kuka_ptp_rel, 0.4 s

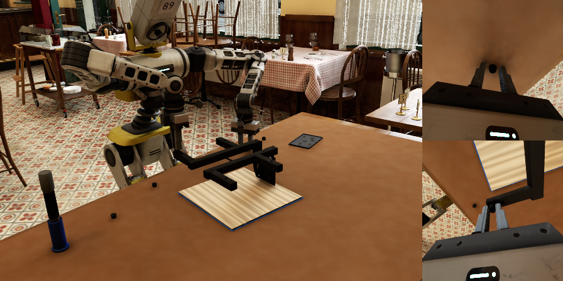R joints 124 39 -126 119 -73 67 -8, 373 -155 181, 0 -1 -100, 97 -23 0, 15. L joints 71 71 -104 129 -116 70 -11, 293 269 15, 0 1 -100, -96 -28 0, 30. Torso joints 379. Base. Camera 1386 -926 690, -69 63 -37, 69 73 -4

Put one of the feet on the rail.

R: PTP_REL {A1 -0.18, A2 -0.06, A3 -0.21, A4 0.02, A5 -0.25, A6 -0.28, A7 0.07}
R: GRIP(0.0)
